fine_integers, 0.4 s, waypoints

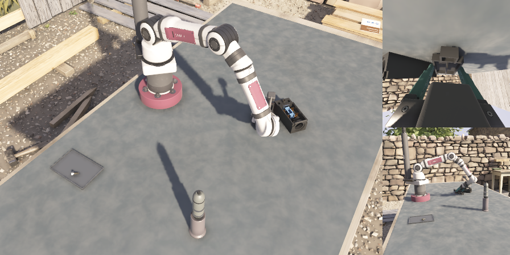R 353 -207 30, 31 75 -58, -89 45 11, 61. Camera -66 -1007 880, 13 67 -73, 98 -18 0
35319,-20736,3009,-11402,19812,7230,6078

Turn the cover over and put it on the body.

35122,-20700,3809,-11414,19752,7158,5054
